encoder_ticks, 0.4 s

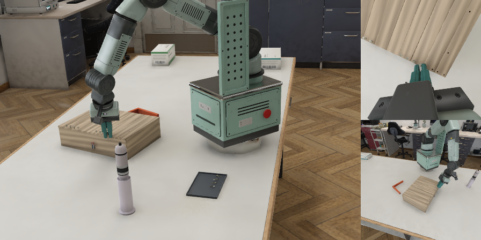R joints -80 52 -2 100 -28 36 129, 163 428 98, 29 -13 -95, -43 -90 -1, 6. Camera -1368 1002 772, 81 -46 -37, -51 -86 -5
1135,2637,2022,3186,1727,2457,3517,6

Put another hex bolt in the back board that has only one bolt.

1135,2637,2023,3185,1727,2457,3517,21
